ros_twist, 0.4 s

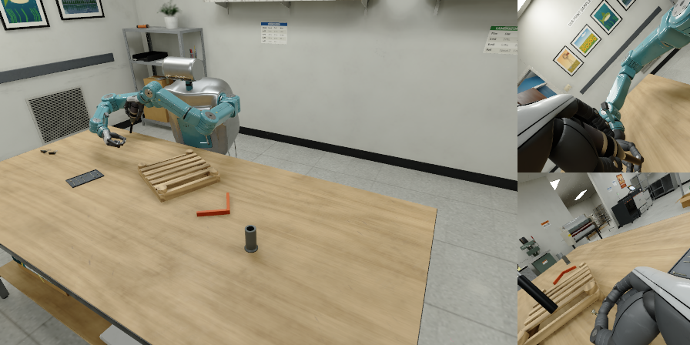R 510 -206 106, -34 88 -33, 94 32 -12, 0, tips 18 39 106, 20 51 108, 6 45 63. L 479 -145 253, 1 -36 -93, 12 93 -36, 25, tips 15 -24 123, 24 -62 124, 6 -65 125. Base. Camera 1680 975 761, -82 -31 -49, -34 94 -2

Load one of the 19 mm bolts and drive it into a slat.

right_twist: {linear: {x: -0.059, y: 0.019, z: 0.005}, angular: {x: 0.22, y: 0.12, z: -0.01}}
right_gripper: {position: 0.000}
right_thumb: {thumb_x: 0.000, thumb_y: 0.000, thumb_z: 0.000}
right_index: {index_x: 0.000, index_y: 0.000, index_z: 0.000}
right_middle: {middle_x: 0.000, middle_y: 0.000, middle_z: 0.000}
left_twist: {linear: {x: 0.001, y: -0.004, z: -0.009}, angular: {x: 0.00, y: -0.01, z: -0.01}}
left_gripper: {position: 0.010}
left_thumb: {thumb_x: 0.000, thumb_y: 0.000, thumb_z: 0.000}
left_index: {index_x: 0.000, index_y: 0.000, index_z: 0.000}
left_middle: {middle_x: 0.000, middle_y: 0.000, middle_z: 0.000}
cmd_vel: {linear: {x: 0.000, y: 0.000}, angular: {z: 0.000}}
